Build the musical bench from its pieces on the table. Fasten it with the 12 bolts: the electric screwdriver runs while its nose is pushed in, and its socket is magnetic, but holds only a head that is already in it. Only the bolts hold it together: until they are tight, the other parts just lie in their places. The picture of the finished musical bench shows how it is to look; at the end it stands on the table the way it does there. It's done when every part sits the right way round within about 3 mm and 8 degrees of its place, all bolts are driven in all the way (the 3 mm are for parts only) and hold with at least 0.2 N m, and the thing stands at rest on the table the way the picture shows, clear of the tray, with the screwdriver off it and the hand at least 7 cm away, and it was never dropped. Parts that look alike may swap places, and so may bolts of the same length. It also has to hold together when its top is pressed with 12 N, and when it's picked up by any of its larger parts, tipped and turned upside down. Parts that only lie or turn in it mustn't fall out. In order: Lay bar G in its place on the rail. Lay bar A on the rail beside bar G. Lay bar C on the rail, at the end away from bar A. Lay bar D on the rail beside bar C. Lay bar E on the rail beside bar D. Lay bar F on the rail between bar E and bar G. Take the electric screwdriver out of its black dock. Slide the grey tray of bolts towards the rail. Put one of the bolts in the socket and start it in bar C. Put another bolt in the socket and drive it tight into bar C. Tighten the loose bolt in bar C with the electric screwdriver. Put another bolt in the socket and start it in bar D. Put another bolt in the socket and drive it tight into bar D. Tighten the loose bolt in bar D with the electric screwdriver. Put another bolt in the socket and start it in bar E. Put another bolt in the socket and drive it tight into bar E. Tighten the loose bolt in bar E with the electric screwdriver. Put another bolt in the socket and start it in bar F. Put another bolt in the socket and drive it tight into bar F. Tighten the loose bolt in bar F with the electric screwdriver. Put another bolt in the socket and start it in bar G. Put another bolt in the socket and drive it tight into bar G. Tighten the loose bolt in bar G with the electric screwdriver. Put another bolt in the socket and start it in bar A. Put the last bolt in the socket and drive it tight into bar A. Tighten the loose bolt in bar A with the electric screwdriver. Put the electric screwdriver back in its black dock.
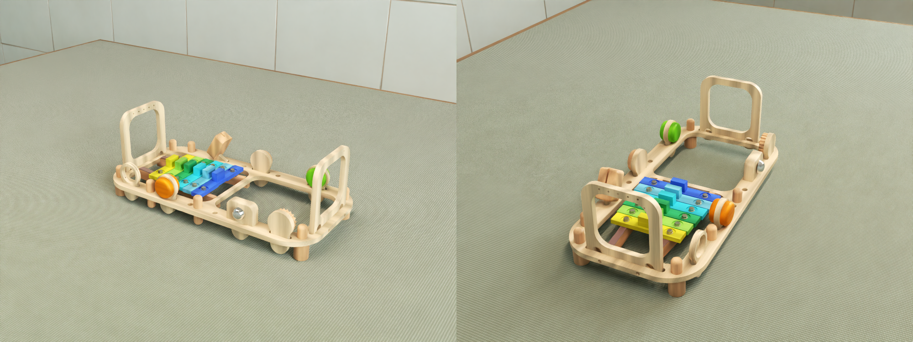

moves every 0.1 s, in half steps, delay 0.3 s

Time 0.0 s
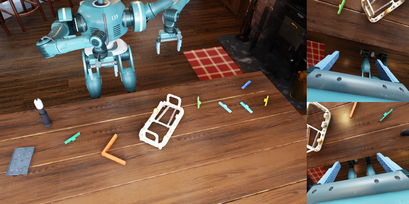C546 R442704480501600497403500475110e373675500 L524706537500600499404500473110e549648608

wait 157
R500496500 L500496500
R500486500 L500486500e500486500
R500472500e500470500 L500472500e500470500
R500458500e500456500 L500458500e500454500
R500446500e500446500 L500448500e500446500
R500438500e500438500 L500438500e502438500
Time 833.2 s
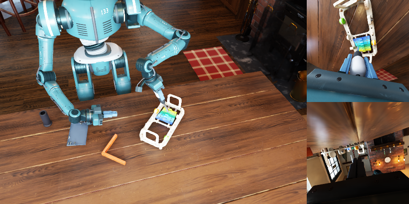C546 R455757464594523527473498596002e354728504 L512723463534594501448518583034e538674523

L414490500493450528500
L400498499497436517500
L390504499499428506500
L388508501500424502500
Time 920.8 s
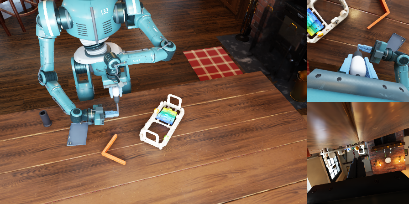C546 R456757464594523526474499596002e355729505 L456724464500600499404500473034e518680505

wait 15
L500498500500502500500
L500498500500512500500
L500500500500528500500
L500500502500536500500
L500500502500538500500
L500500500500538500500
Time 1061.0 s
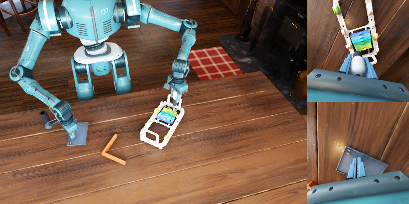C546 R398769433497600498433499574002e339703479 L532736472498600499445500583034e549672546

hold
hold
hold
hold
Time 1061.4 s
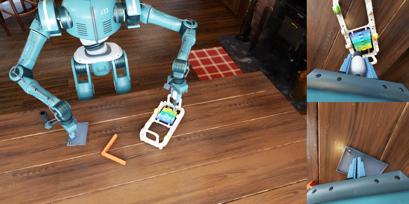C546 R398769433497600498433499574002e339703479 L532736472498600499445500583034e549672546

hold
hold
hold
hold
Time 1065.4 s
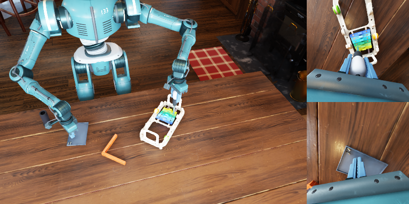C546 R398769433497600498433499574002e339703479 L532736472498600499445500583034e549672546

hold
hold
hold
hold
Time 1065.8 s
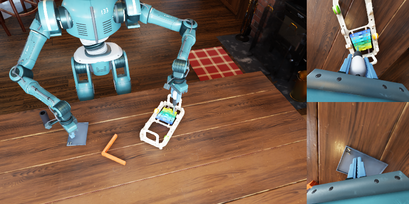C546 R398769433497600498433499574002e339703479 L532736472498600499445500583034e549672546

hold
hold
hold
hold
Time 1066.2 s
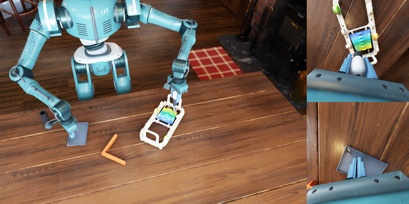C546 R398769433497600498433499574002e339703479 L532736472498600499445500583034e549672546

hold
hold
R500498502
R500492502 L498498498502500498500
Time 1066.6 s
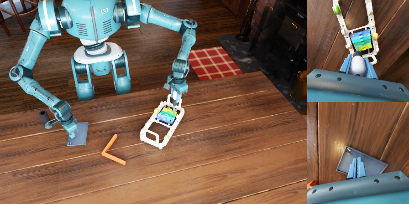C546 R398769433497600498433499574002e339703479 L532736472498600499445500583034e549672546

R503486504502502498500 L494498499501500494500
R514480510508504490500 L485498499501500485500
R530478521517508481500 L475500499502500477500
R556480536528516466500 L467502498503500471500
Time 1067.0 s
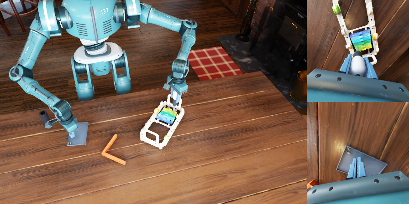C546 R398768433497600498433499574002e338703479 L532736471499600499445500583034e549672545

R577480550539524450500 L463504499502500467500
R597482561548528432500 L459508500501500465500
R607482567550532421500 L459510498501500465500
R608480567547534416500 L465506497503500471500
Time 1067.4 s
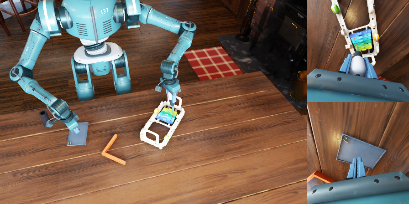C546 R407763439516598513439500580002e338703480 L527736471517598501446509583034e548672541

R605476561541532415500 L473500497502500479500
R602480552532530423500 L482486501499500486500
R594484545523526437500 L486472503
R582490537514518457500 L490454500500500502500
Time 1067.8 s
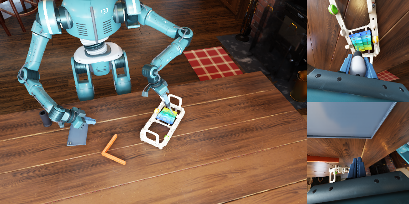C546 R428760452569565532459499591002e340714490 L520738471540592502449521584034e542675530

R571496529507510472500e544526530 L492440502500500510500
R559502521504504487500 L490428500499500518500
R544504516 L484424499499498525500
R531504510500500500500 L473434497497494535500e513474514
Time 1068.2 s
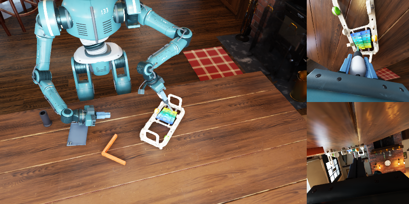C546 R447757461593526526473498596002e348727505 L517731471543590502450522584034e541674527

R519502504 L462452495496486544500
R511500502 L446470492494474544500
R504500499 L427484490495460538500
L408494489496446523500
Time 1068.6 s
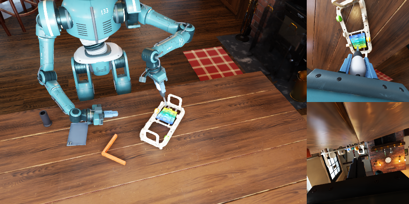C546 R455758464594523526474498597002e355729506 L512717470522597501443512582034e544669530

L396500489498436511500
L390504488498430502500
L389508485500428500500e447512435
L390510487500428500500
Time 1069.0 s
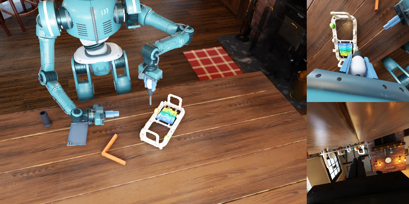C546 R456758464594523526474498597002e356729506 L496714468500600500419500559034e542670528

L392514488500430500500
L403514492498436500500e441508448
L421512491498446502500e453490458
L446508492498460502500
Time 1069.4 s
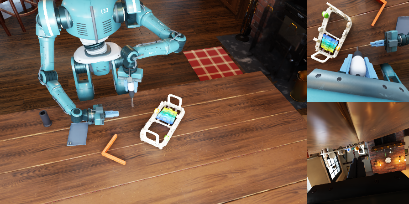C546 R456758464594523526474498597002e356728506 L473716465500600500401500511034e531673514

L464504495500474500500
L483500497500488500500
hold
hold
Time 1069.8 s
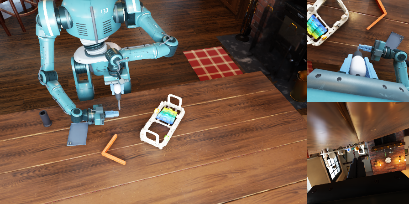C546 R456758464594523526474498597002e356729506 L458719463500600499403499476034e521674505

hold
hold
hold
hold
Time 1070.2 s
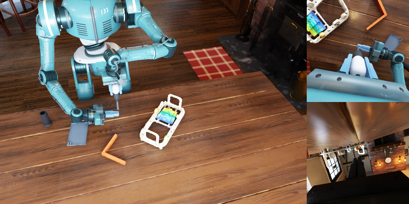C546 R456758464594523526474498597002e356728506 L457719463500600499404499474034e519674504

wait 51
L500504502
L499514504
L499520506
L499518506
L501512506
L501508504
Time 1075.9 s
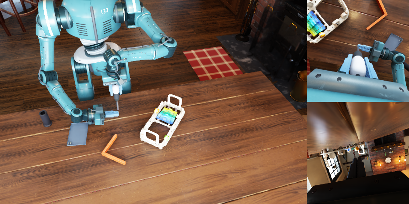C546 R456758464594523526474498597002e356728506 L457720463500600499404499474034e519675504

L500504502
hold
hold
hold
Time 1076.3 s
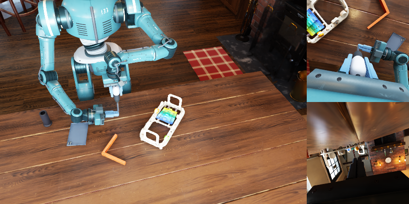C546 R456758464594523526474498597002e356728506 L457723464500600499404499474034e520676505

R500498500
hold
hold
hold
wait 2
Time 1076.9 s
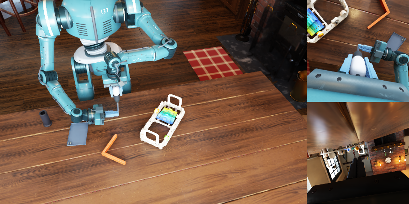C546 R456758464594523526474498597002e356728506 L457724464500600499404499474034e520677505

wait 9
L500500500
L498502498
L498502500
L498502500
hold
L500502500
L500498500
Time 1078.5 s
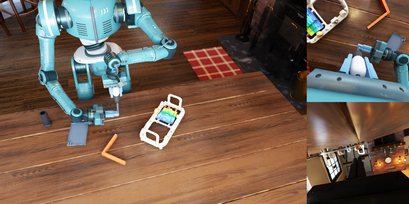C546 R456758464594523526474498597002e356728506 L456724464500600499404499474034e519677505

hold
hold
hold
hold
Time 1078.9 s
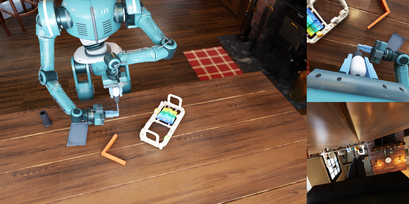C546 R456758464594523526474498597002e356728506 L456724464500600499404500474034e519677505

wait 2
L500500500
hold
L502500500
L500500502
hold
L498498502
L496498501
hold
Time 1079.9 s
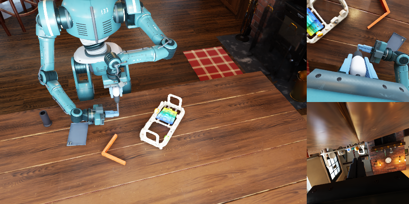C546 R456758464594523526474498597002e356728506 L457725464500600499404499474034e520677505

L498500498
L500500498
L502500498
L502500500
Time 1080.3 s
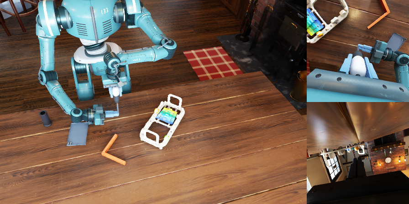C546 R456758464594523526474498596002e356728506 L456725464500600499404500474034e519677505

L502500502
hold
L500498502
hold
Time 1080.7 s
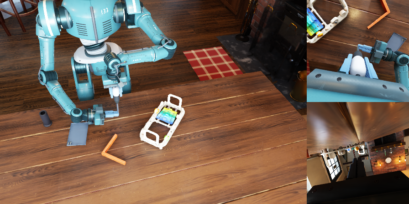C546 R456758464594523526474498597002e356728506 L456725464500600499404499474034e519677505

hold
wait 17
L500500500500514500500
L500500500500528500500
L500500500500536500500
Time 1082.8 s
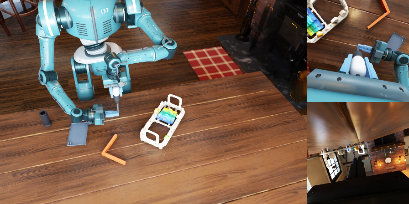C546 R456758464594523526474498597002e356728506 L457725464500600499404499474034e520677505

R500498500 L500500498502538500500
L500500498502540500500
L498500500500538498500
L498502502498538498500
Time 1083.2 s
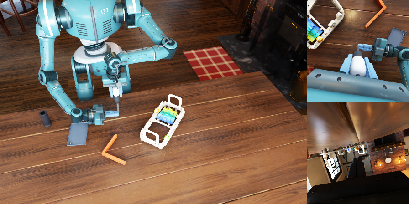C546 R456758464594523526474498597002e356728506 L456725464499600499401499490034e520677505

L500502498500538500500
L500502500500538500500
L500502500500538500500
L500502500500538500500
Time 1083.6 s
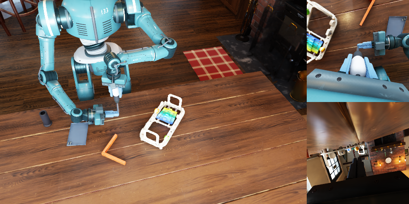C546 R456758464594523526474498597002e356728506 L456725464500600499402500518034e519676505

L500502500500538500500
L500502498500538500500
L500502500500538500500
L500502502498538500500e502490500
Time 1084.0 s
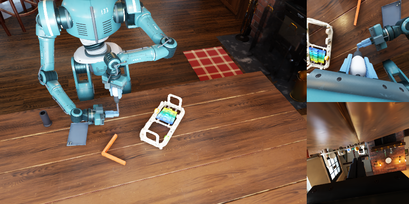C546 R456758464594524526474498597002e356728506 L456725464499600500411499545034e520675505

L500502500498538500500
L500502498500538500500
L496500499500536498500
L496500503498524498500
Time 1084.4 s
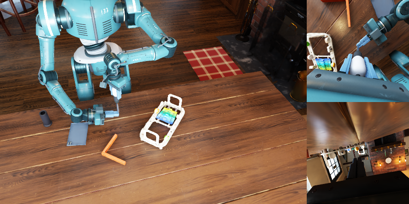C546 R456758464594523526474498597002e356728506 L455725464499600500426499568034e520674505

L498500502
hold
hold
hold
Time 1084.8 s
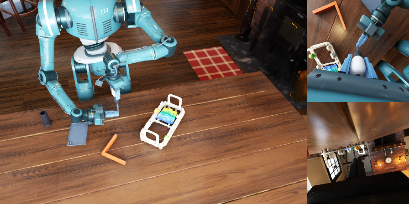C546 R456758464594523526474498597001e356728506 L455725465500600500445500583034e519673504

hold
hold
hold
hold
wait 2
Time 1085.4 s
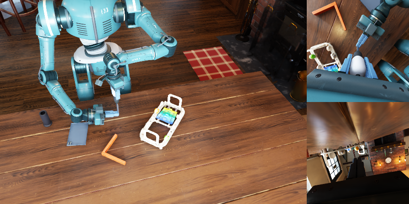C546 R456758464594523526474498597001e356728506 L455725465499600500445500583034e520673504

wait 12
R500500500500500500514
R500500500500500500508
hold
hold
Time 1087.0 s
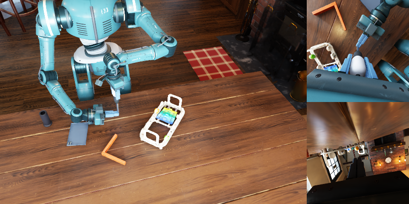C546 R456757464594523526474498597001e356728506 L455725465499600500445500583034e520673504

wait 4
R498502500
R494502499 L500494500
R487502498 L500490500
R481502496 L500484502
R472502491 L507480503
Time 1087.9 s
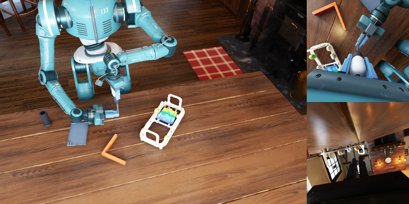C546 R456758464594523526474498597008e356728506 L455725465499600500445500583034e520673504

R461502485499498504500 L523476504
R449502479496494511503 L542478506
R435506468492488524500 L565480510
R425510459489480537500 L582482515
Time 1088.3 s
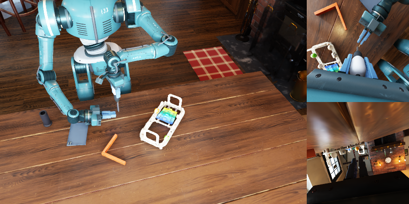C546 R451758463594523526474498597008e354728506 L456722465499600499445500583034e520672505

R417512449481472550500 L595484518
R411514440474466558500 L604486521
R406512433467464563500 L606486522
R405512429463464562500 L604484521502500500500e555480573
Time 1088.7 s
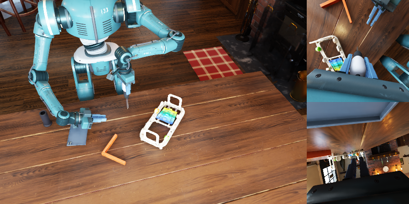C546 R437760455584543533464499593011e347723499 L470718468499600499445500583034e529670512

R404510423457464561500 L604486521
R408510422454464558500 L603490519
R410510422453464552500 L599498520500500500500
R417512428454466545500 L591508517
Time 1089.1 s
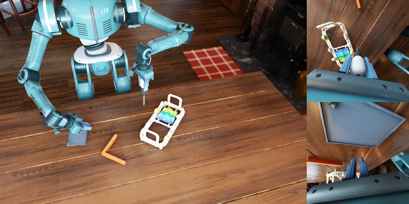C546 R418762441546582534442499581011e344709483 L493715472499600500445500583034e542667527

R431514440460472536500 L574524514
R451516454470480524500e489484494 L553538510
R470518473480488514500 L532548508
R485516487489494508500 L517546505
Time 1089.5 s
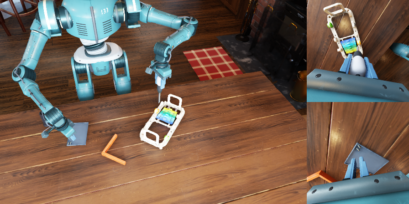C546 R400764425507599510423499564011e344700475 L513716476498600500445499583034e549666541

R495510497 L506536501
L502522500
L502510500
hold
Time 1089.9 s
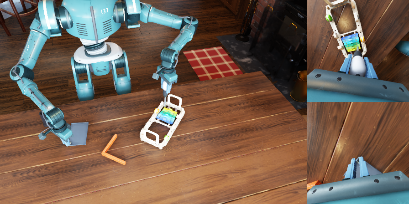C546 R394767420497600498419499558011e343699474 L519726478499600500445499584034e550668546

L500498500
hold
hold
hold
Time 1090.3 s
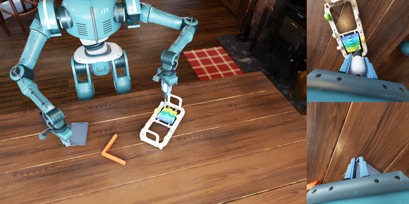C546 R394767420497600498419499558011e343699474 L519728477499600500445499583034e550669547

hold
hold
hold
hold
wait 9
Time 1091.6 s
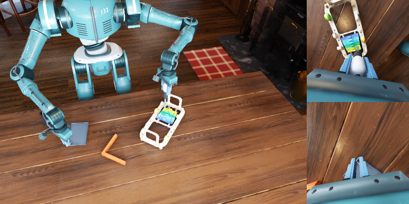C546 R394767420497600498419499558011e343699474 L519728477499600500445499583034e550669546

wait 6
L500500500
L500504502
L502508502
L504510501
L504510501
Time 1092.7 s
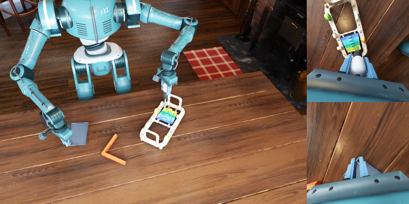C546 R394767420497600498419499558011e343699474 L519728477499600500445499583034e550669546

L504510501
L504508501
L502508500
L500508500
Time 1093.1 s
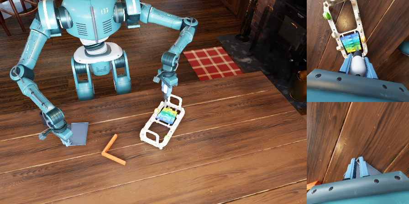C546 R394767420497600498419499558011e343699474 L520730478499600500445499583034e550669547

L500506500
L500506500
L500506500
L498506500
